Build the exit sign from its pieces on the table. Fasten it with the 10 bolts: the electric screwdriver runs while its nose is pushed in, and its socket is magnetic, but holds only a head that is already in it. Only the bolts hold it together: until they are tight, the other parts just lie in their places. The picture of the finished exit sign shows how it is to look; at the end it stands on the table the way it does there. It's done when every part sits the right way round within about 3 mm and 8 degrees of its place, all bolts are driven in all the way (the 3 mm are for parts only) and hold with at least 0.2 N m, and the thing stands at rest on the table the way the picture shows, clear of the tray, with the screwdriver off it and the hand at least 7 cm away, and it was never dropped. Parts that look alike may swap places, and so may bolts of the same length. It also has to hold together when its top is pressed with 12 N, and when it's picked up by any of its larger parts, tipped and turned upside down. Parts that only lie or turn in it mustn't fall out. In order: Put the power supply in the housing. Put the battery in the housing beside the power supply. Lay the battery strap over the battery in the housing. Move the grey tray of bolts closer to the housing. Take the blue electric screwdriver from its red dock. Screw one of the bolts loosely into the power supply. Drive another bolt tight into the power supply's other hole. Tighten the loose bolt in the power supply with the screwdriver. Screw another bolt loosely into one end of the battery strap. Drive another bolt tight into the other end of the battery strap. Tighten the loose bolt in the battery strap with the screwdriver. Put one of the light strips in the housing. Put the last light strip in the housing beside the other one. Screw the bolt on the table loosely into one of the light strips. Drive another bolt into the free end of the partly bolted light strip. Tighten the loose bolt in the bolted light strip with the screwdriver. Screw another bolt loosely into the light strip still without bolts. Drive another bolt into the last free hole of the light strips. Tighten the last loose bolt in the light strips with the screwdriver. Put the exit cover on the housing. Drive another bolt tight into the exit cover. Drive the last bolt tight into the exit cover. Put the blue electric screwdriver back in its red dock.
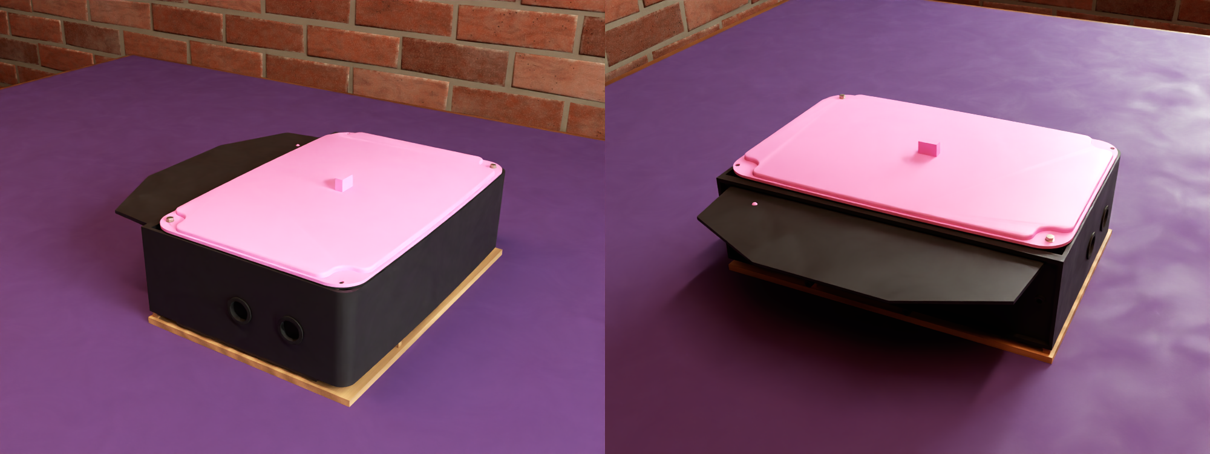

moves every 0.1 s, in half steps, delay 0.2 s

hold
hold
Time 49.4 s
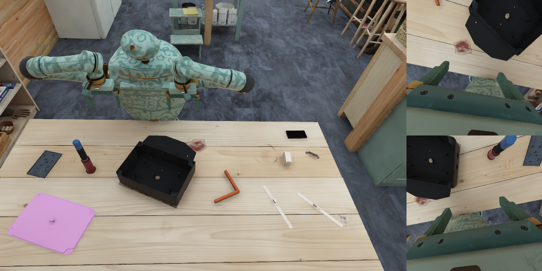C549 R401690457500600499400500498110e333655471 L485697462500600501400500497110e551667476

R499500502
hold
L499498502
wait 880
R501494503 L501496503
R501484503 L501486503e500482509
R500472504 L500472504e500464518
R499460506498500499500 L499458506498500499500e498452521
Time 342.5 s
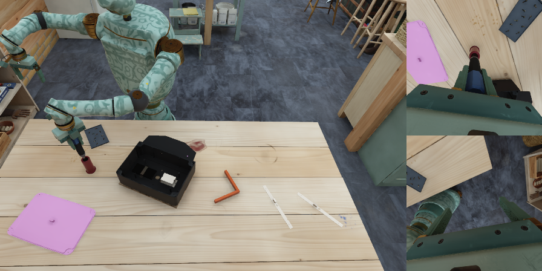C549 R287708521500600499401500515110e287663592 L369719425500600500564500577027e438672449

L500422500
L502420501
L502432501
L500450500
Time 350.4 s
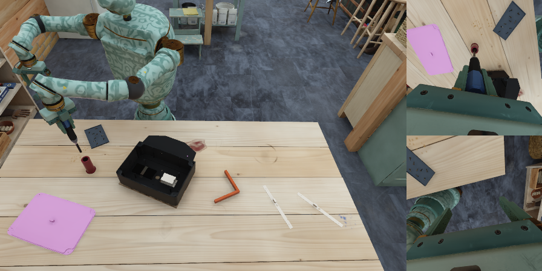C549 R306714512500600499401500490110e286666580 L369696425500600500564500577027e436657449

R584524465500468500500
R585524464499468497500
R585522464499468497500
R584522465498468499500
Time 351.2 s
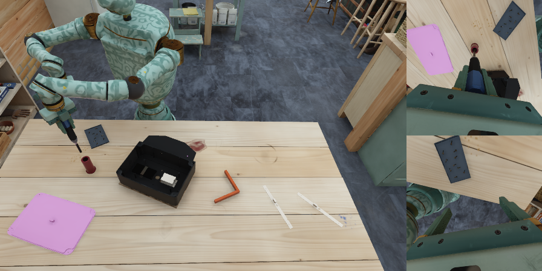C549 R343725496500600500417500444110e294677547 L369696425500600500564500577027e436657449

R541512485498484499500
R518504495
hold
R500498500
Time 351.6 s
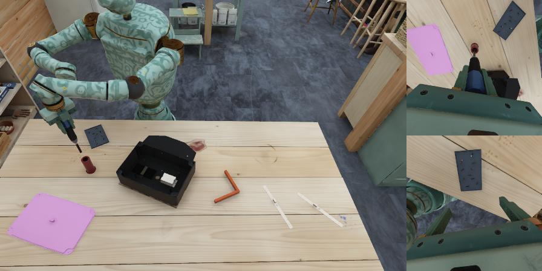C549 R352728492500600499425500434110e299680539 L369696425500600500564500577027e436657449

hold
hold
hold
hold
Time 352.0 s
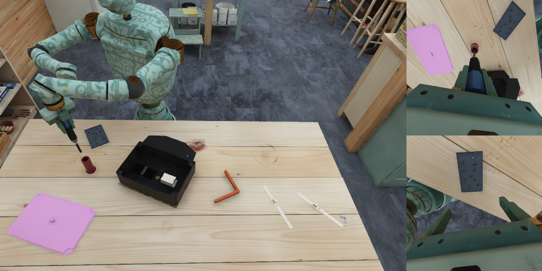C549 R352728491501600499425500434110e299680539 L369696425500600500564500577027e437657449

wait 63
R505506498498504499484 L511498501500494500500
R517522488494514499500 L536500500500484500500
R532538476487526498468 L564498500500474500500
R548550466482536496500e529556487 L590496502502464501500
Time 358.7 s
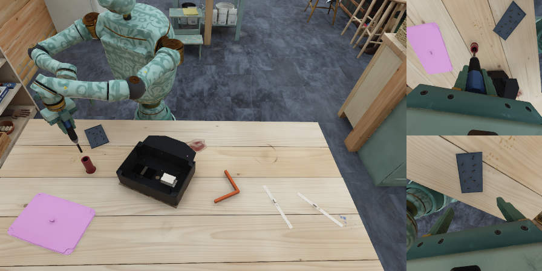C549 R355731489501600496420498440080e300681538 L374697424500600499557500582027e441657448

R554558462477542493473 L603494504502456501500
R555560460475542492500 L606494503503454499500e608494484
R551560460476542490476 L606492503501454498500
R549560459479540488500 L604494502501454498500
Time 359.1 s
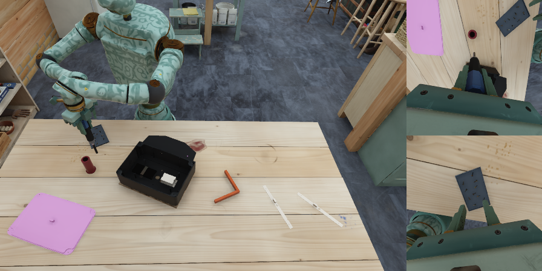C549 R365742482502598481407495464040e307694535 L394696424500600500532500595027e463656442

R542562465481534488494 L603496504503454499500
R529562477486524493500 L603498504502454501500
R517556488491514496500 L604498502500454500500
R509540495495506497500 L606496498501454498500
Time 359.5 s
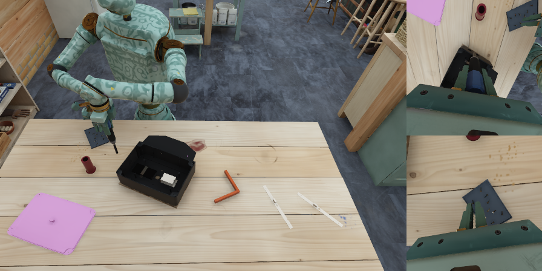C549 R374758474502595468400499490007e316706536 L419696424499600500494500600027e486654443

R503524499 L606496498503454499500
R500512500 L606500498502454501500
L607500499500454500500
L605498500501454498500
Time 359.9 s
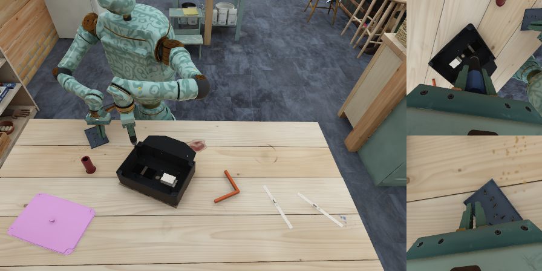C549 R374763473503594467400500492007e318710538 L440696423499600500464500593027e506653451

L596496500501456498500
L577496502500466500500
L550498502500478500500
L523498503
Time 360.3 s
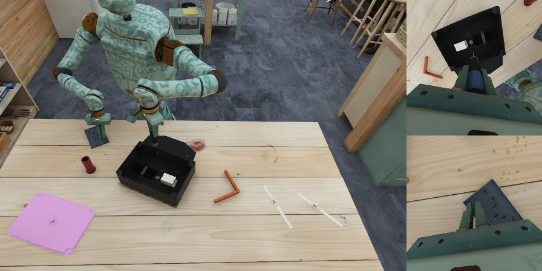C549 R374763473503594467400500492007e318710538 L460696423499600500437499578027e521655461

L506498501
hold
hold
hold
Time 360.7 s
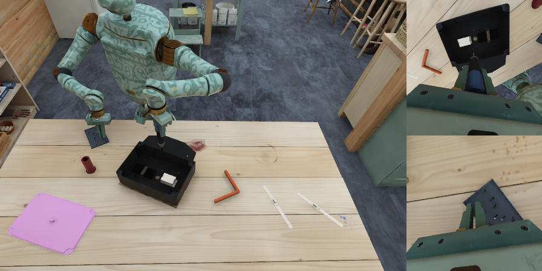C549 R374763473503594467400500492007e318710538 L463696423500600500434500575027e523655462

hold
hold
hold
L499496502500498500500
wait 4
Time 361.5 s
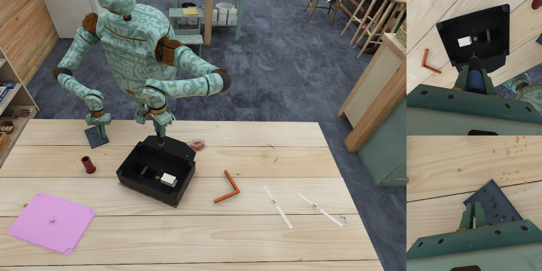C549 R374763473503594467400500492007e318710538 L463696423500600501433499574027e523655462

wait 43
R500506500500502500500
R496516498500504500500
R496524498500504500500
R500524500
R500518500498502499500
R500512500
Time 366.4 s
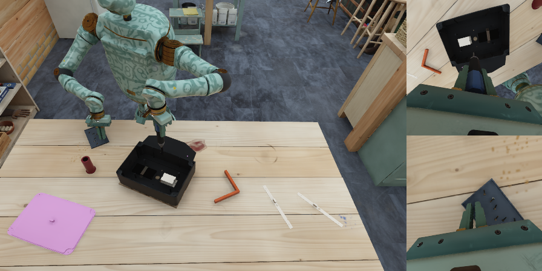C549 R374767473502594467400500494007e319712538 L463696423500600501433499574027e523655462

R498508499
R500502500500500500493
hold
hold
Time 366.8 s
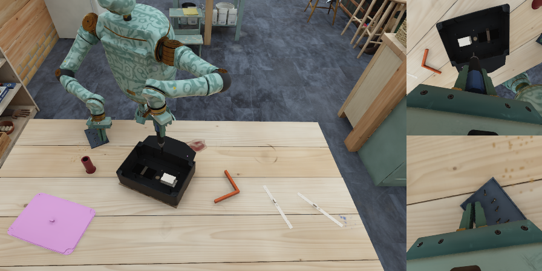C549 R374769473502594466400500495006e320712539 L463696423500600500433500574027e523655462

hold
hold
hold
L500498500
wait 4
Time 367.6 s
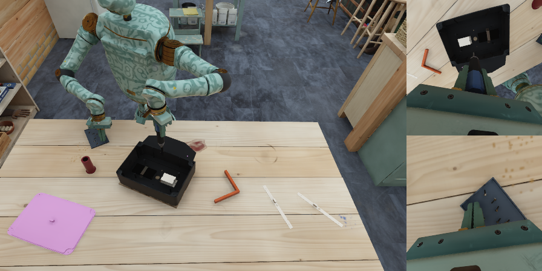C549 R374769473502594466400500495002e320712539 L463696423500600500433499574027e523655462

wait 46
R499498502
R499486502500502500500
R502472501501508494500
R508462497501526476500
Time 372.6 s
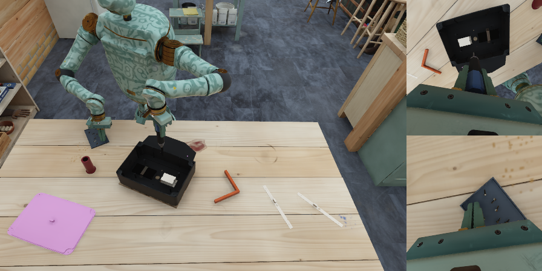C549 R374767473502594466400501496002e319712539 L463696423500600501433499574027e523655462

R512462493502542459500 L493496505500504500500
R516468490506550452500 L470494516500516500500
R514474489509550451500 L443492530500530500500
R512474490512550453500 L421490539500542500500
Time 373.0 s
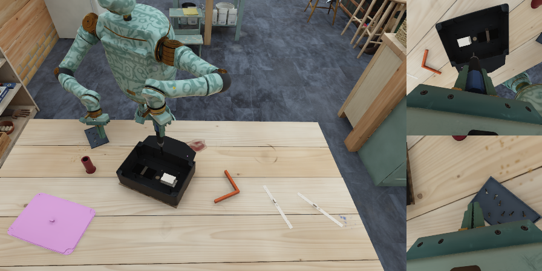C549 R377760471517592466406526523002e317713542 L460696424500600501437499578027e521655461

R513472491515550452500 L406490545500548500500
R515472492519548452500 L403490548500550500500
R513474491522546451500 L406490550499550502500
R513474491525544450500 L406488550499552502500
